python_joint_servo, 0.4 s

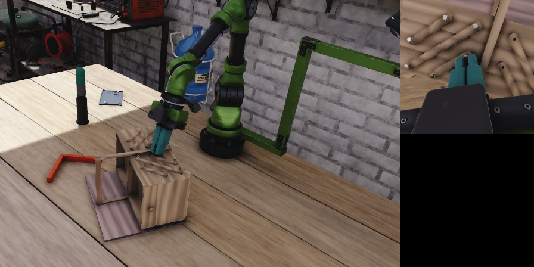R joints -44 5 -38 118 -7 43 -7, 400 51 176, 35 3 -94, 1 -100 -3, 6. Camera 1016 626 708, -71 -51 -49, -63 77 12
arm.servo_j([-0.762, 0.089, -0.655, 2.065, -0.123, 0.749, -0.130])
arm.gripper.move(0.006)

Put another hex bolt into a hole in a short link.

arm.servo_j([-0.761, 0.091, -0.655, 2.063, -0.121, 0.750, -0.133])
arm.gripper.move(0.017)
